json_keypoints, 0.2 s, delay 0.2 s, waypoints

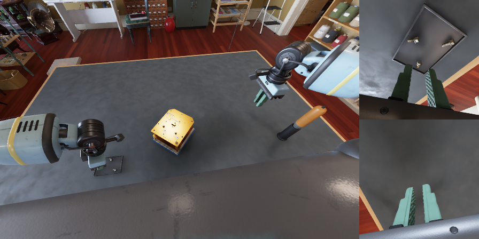R 491 -415 173, 0 0 -100, 100 -3 0, 14. L 365 292 52, -10 33 -94, -96 -29 0, 24. Camera 160 -11 592, 57 -9 -82, -15 -99 0
{"right": {"points": [491.4, -415.0, 292.7, 474.5, -414.5, 172.8, 508.1, -415.6, 172.7]}, "left": {"points": [377.0, 253.0, 165.2, 344.3, 285.8, 52.4, 386.0, 298.6, 52.5]}}

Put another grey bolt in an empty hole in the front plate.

{"right": {"points": [491.1, -414.9, 292.3, 474.1, -414.4, 172.3, 507.7, -415.5, 172.3]}, "left": {"points": [375.5, 257.6, 155.7, 341.5, 289.9, 42.9, 385.0, 303.1, 42.7]}}
